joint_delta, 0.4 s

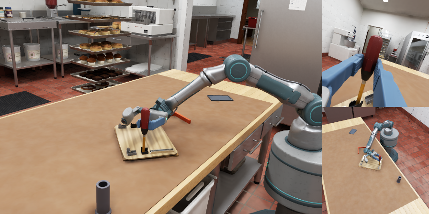R joints -34 61 71 108 81 46, 533 616 143, -27 96 12, 96 27 0, 30. Torso joints 6. Base. Camera -102 1409 609, 53 -77 -36, -81 -59 7

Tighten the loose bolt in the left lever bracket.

R500490513501502498470
